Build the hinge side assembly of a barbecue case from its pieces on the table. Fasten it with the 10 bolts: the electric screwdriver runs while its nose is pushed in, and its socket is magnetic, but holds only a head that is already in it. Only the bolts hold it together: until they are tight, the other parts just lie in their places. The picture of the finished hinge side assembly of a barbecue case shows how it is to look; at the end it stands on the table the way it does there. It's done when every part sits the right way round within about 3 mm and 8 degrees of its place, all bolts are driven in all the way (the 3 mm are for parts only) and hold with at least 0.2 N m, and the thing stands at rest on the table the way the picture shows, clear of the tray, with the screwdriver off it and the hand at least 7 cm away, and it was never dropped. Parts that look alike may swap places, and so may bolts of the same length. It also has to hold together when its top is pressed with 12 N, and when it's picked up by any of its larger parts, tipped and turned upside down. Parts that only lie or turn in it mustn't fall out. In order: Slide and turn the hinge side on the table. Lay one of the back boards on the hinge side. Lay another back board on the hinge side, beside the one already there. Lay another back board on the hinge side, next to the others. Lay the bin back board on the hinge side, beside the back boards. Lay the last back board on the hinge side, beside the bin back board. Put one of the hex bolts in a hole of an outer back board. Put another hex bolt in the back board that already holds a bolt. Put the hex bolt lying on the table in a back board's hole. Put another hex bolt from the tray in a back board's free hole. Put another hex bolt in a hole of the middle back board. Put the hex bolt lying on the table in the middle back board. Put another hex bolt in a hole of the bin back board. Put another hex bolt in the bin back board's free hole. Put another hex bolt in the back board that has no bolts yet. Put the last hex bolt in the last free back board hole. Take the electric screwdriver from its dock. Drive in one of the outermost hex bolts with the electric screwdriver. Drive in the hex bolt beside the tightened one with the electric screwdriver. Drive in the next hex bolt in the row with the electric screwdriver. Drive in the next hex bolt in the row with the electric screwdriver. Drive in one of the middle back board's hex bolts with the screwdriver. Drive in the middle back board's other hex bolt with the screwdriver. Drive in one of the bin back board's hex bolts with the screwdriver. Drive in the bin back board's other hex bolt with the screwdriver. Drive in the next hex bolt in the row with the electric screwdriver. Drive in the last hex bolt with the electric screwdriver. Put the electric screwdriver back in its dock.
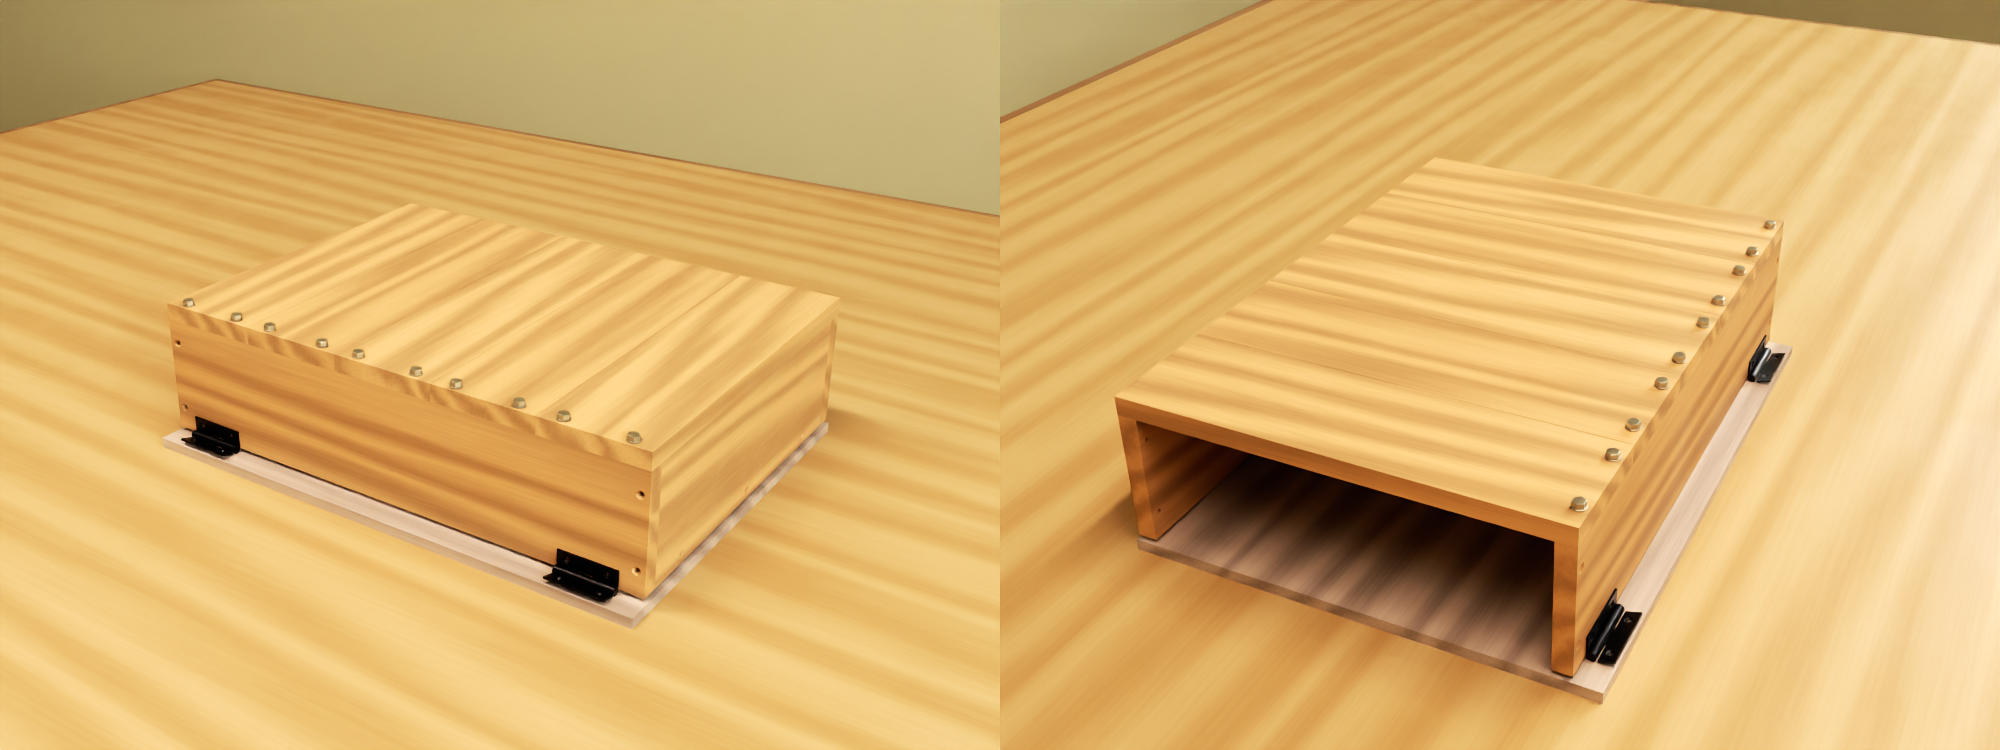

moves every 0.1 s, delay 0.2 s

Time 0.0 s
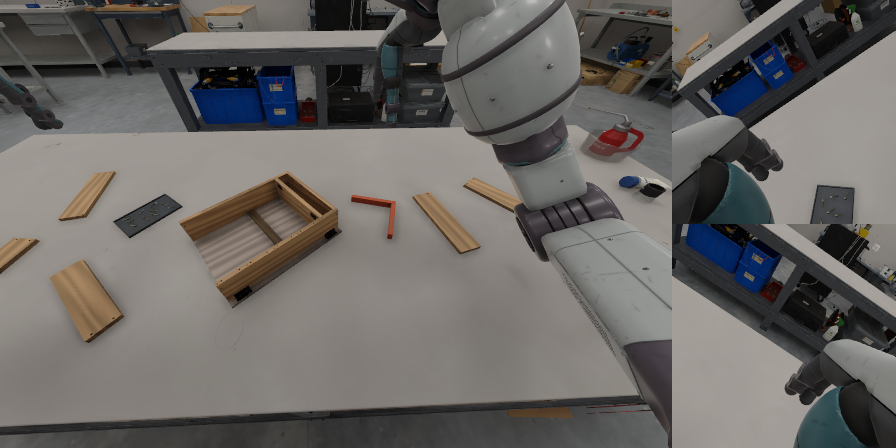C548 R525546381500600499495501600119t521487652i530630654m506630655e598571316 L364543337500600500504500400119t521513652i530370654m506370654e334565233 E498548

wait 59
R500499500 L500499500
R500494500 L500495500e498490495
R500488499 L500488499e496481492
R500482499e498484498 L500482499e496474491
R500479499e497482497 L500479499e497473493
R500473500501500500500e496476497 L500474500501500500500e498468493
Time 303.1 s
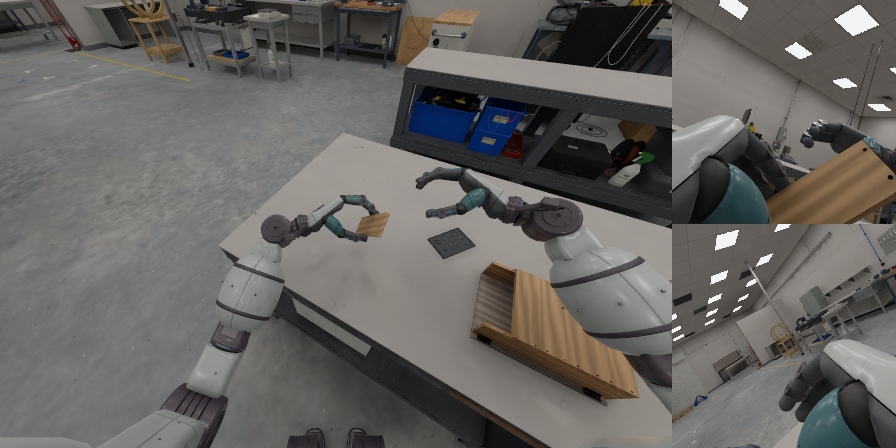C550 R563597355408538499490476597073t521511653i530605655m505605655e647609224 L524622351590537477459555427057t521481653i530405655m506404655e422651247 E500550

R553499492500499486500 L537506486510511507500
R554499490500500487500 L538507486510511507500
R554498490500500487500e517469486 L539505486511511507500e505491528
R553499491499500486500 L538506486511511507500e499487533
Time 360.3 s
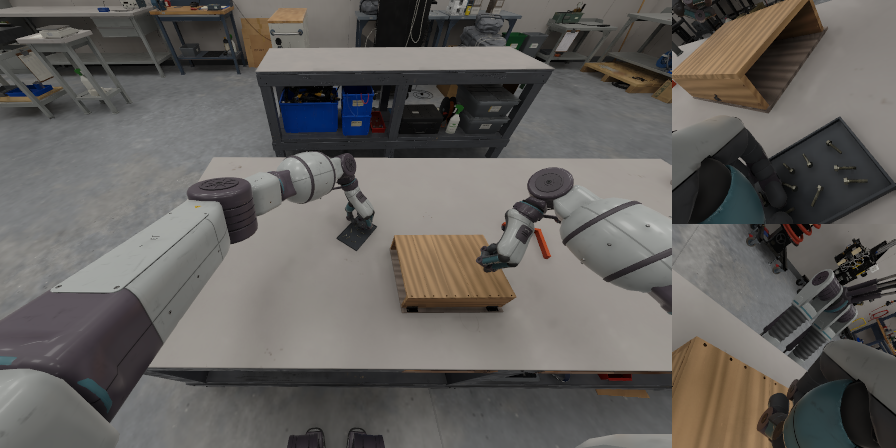C550 R601642335462591515460499408000t547577628i530553581m507550580e656589248 L519674396494600504418492556000t524456633i527428634m509446593e441582329 E500550

hold
Li500499501
hold
hold
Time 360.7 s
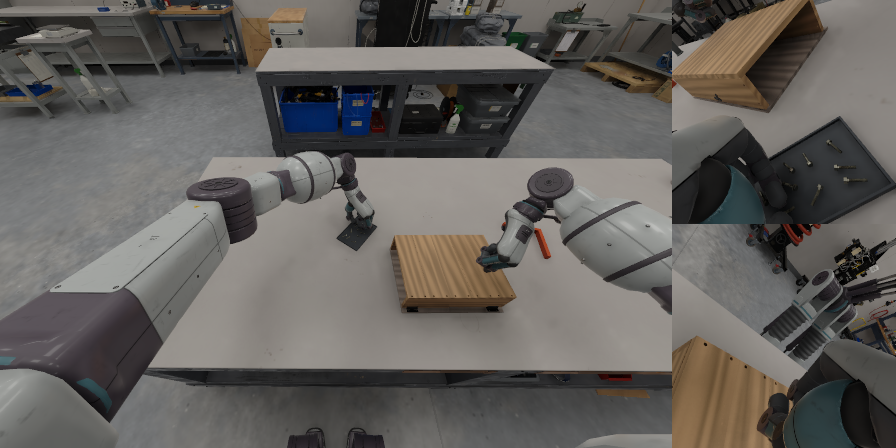C550 R601642335462591515460499408000t547577628i530553581m507550580e656589248 L519674396493600504418492556000t524456633i527428635m509446593e441581329 E500550

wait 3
L500502500
Lt500499499i500501500
Lt500497499i500503499m500500498
Lt500496499m500501496
Lt501496499i501503499
Lm500500496
L499502500t500498499i500502500m500500496
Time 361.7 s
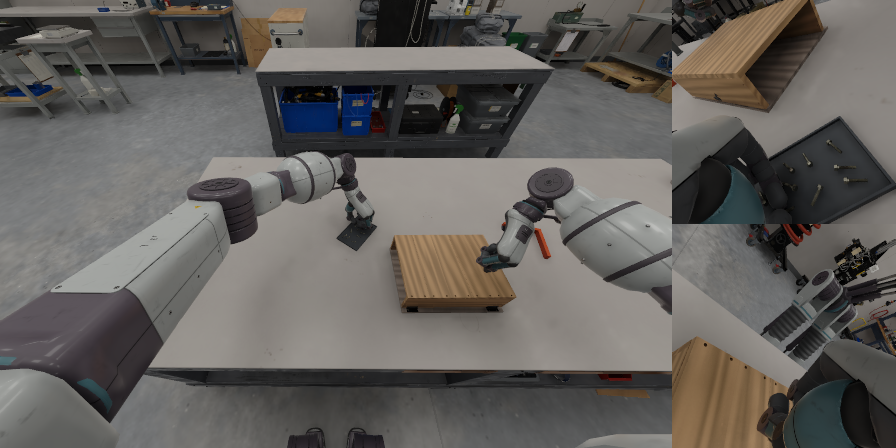C551 R601642335462591515460499408000t547577628i530553581m507550580e656589247 L519674396493600504418492556000t524452632i527431634m509446590e441582329 E500550

Lm500500496
Lt500498500m500500496
L500502501i500501500m500500496
Lm500500496
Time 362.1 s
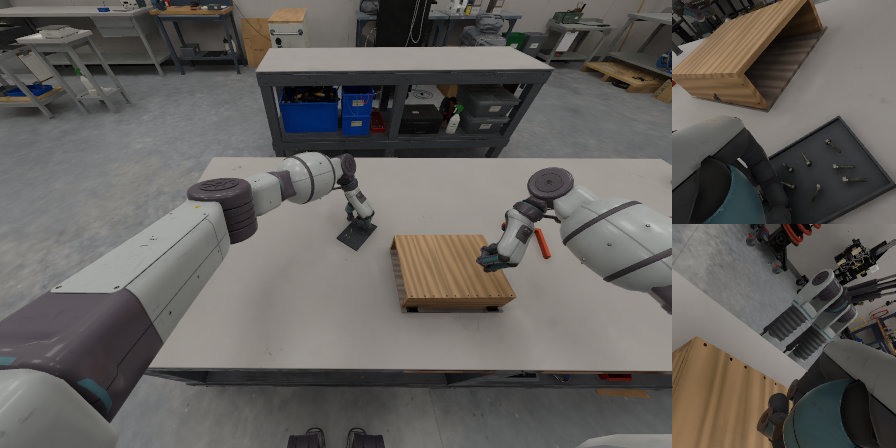C550 R601642335462591515460499408000t547577628i530553581m507550580e656589248 L519674396493600504418492556000t524451632i528433634m509446585e441582329 E500550

Lm500499497
L500502500
Lm500499500
hold
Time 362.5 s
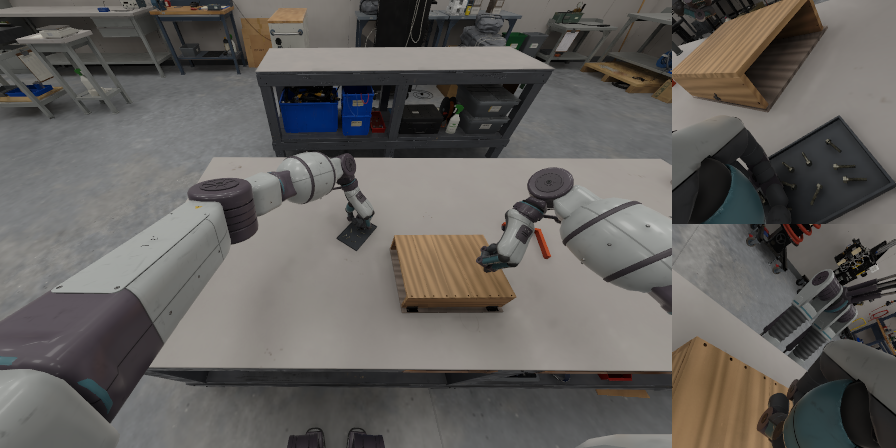C550 R601642335462591515460499408000t547577628i530553581m507550580e656589248 L519674396493600504418492556000t524450632i528433633m509445581e441582329 E500550

Lm500500501
Le506539482
L501502499498500497500
L501504497494499492500i500501500
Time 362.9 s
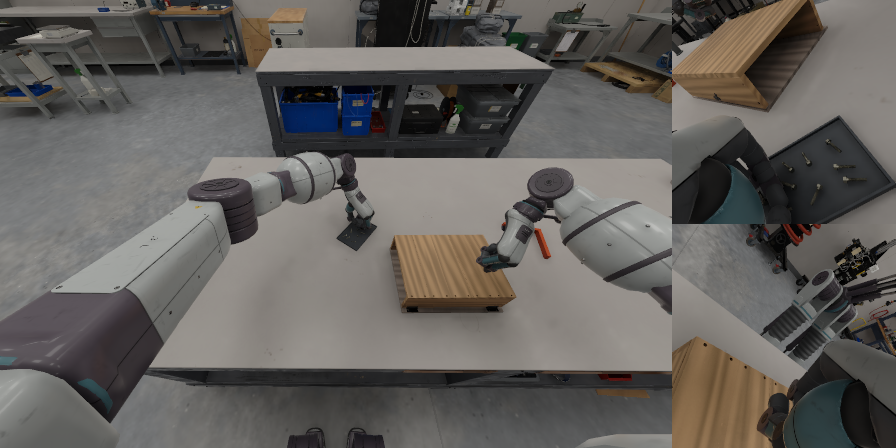C550 R601642335462591515460499408000t547577628i530553581m507550580e656589248 L519674396494600505418492557000t524450632i528433634m509445581e442584327 E500550

L500502498494499491500
hold
hold
hold
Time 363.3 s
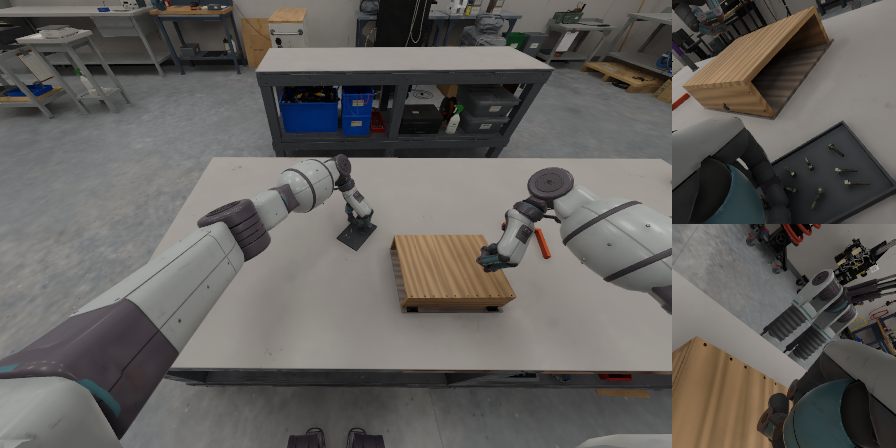C551 R601641335462591515460499408000t547577628i530553581m507550580e656589247 L520675395504600498417504556000t524450632i528433634m509445582e445593323 E500550

Li500501500
Lm500500501
hold
Li500499500m500500499
L501501500t500501500m500500499
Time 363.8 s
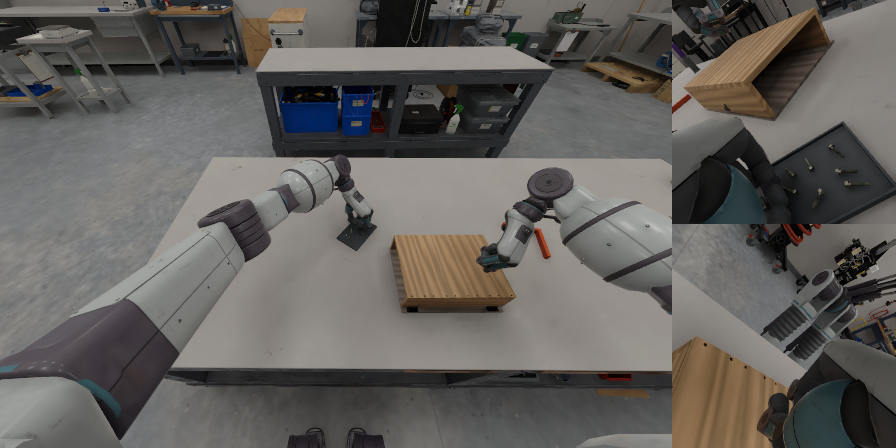C550 R601642335462591515460499408000t547577628i530553581m507550580e656589248 L520675395503600498417504556000t524450632i528433634m509445582e445593323 E500550

hold
Lt500502500i500498500
Lt500502500
Lt500503500i500497500
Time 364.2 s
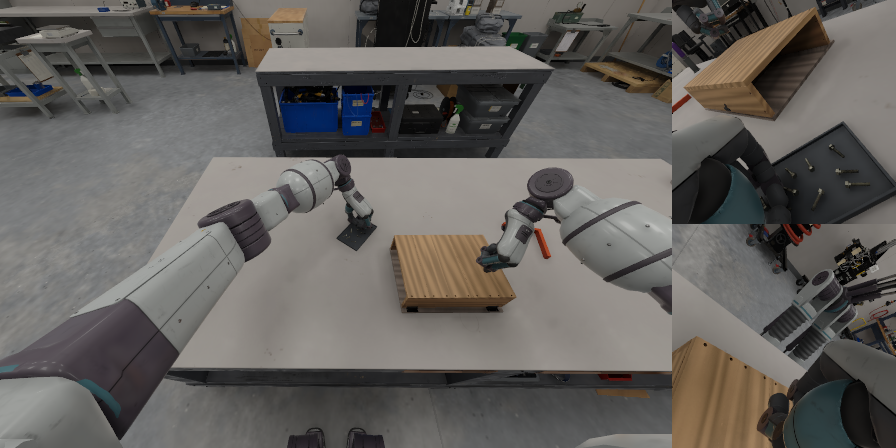C550 R601642335462591515460499408000t547577628i530553581m507550580e656589247 L520675395503600498417504556000t525450632i528432634m509445581e445593323 E500550

L500500500
Lt500503501
L500500501t500503501i499500500
hold
L501501501i500501500
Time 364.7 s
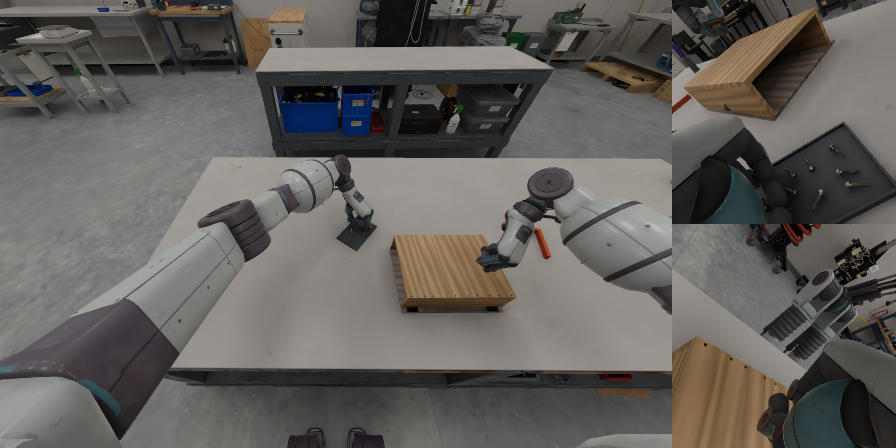C551 R601642335462591515460499408000t547577628i530553581m507550580e656589247 L520675395503600498417504556000t525453632i528429634m509445581e445593323 E500550

Lt500502502i500498502m500501512
Lt500499501i500500501m500501511
Lt500497500i500501500m500500504
Li500503499m500500496
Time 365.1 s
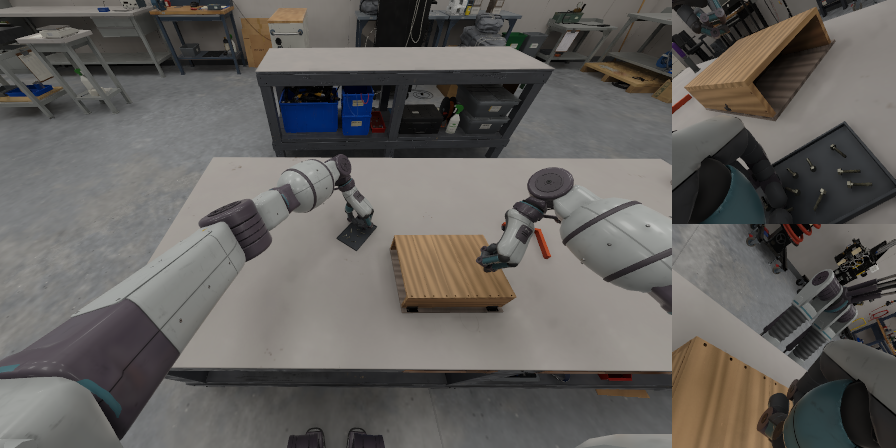C550 R601642335462591515460499408000t547577628i530553581m507550580e656589248 L521674395503600498417504556000t525454632i527429635m509447587e445593324 E500550

L500502500t500497499m500500496
Lm500500496
L500501500i500502500m500500496
Lt500498500
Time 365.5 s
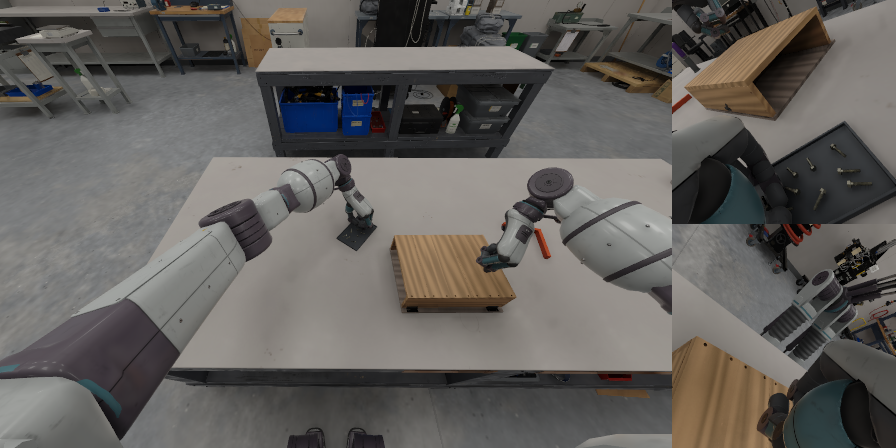C551 R601642335462591515460499408000t547577628i530553581m507550580e656589247 L521675395503600498417504556000t525451632i528432634m509446587e445593323 E500550

Lm500500496
hold
Lm500499498
Le521529483
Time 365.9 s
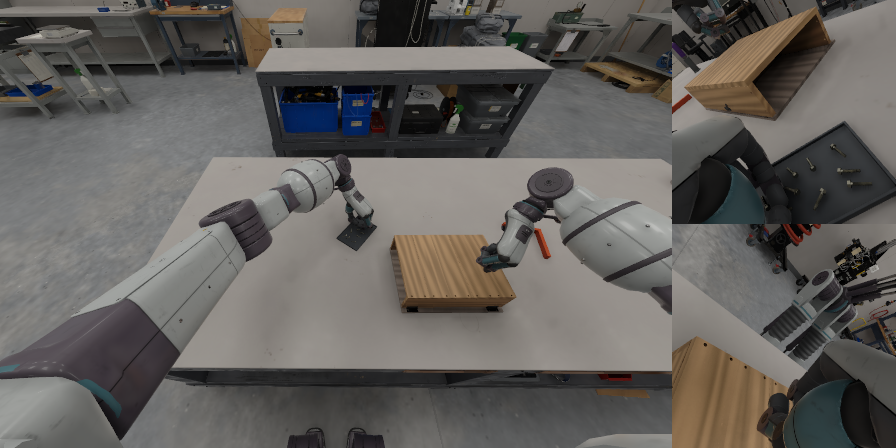C550 R601642335462591515460499408000t547577628i530553581m507550580e656589248 L521675395503600498417504556000t525450632i528433634m509446582e445593323 E500550

Lm500499501
L499503498
L498500499
L499496500501500500500
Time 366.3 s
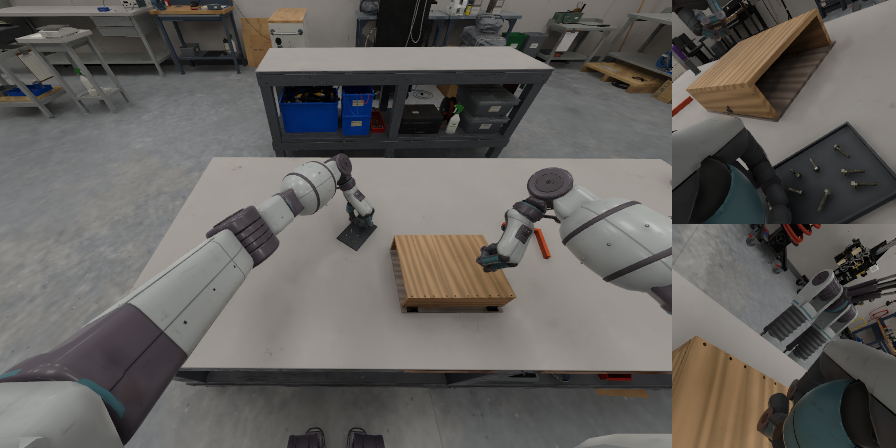C551 R601642335462591515460499408000t547577628i530553581m507550580e656589248 L521675395504600498417505556000t525450632i528433634m509445581e450600319 E500550

L499492500504500498500
L498489499508500495500m500500501
L498487498512500492500
L497488497513500490500m500500502
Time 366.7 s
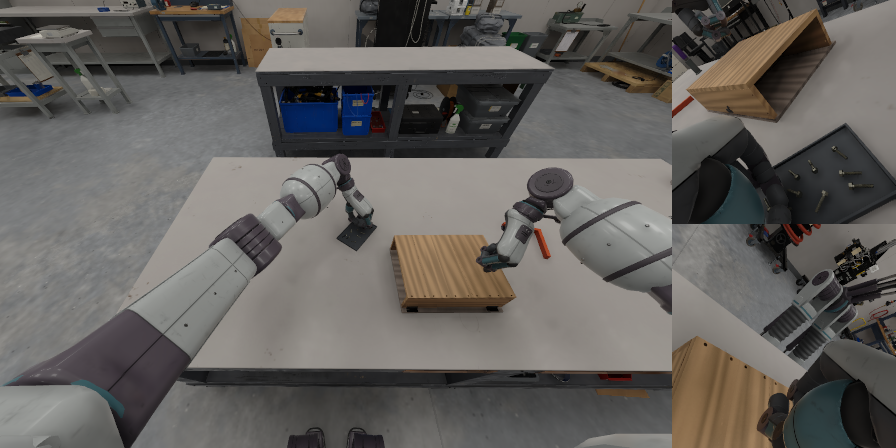C551 R601642335462591515460499408000t547577628i530553581m507550580e655589247 L521672395505600501417504556000t525450632i528433634m509445582e444603317 E500550

L498490497511500491500
L499493498508500493500
Lm500500501
L500500499502500499500
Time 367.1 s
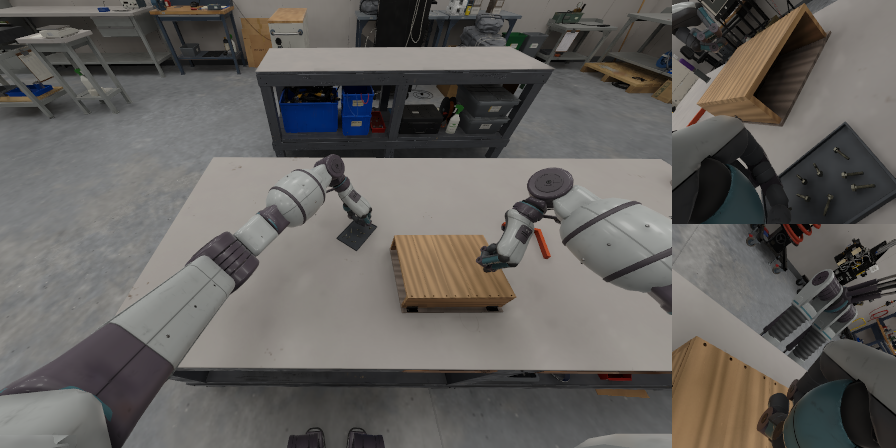C550 R601642335462591515460499408000t547577628i530553581m507550580e656589248 L521667395517597518418504557000t525449632i528433634m509445584e433611311 E500550

hold
L500500500
hold
Lm500501501
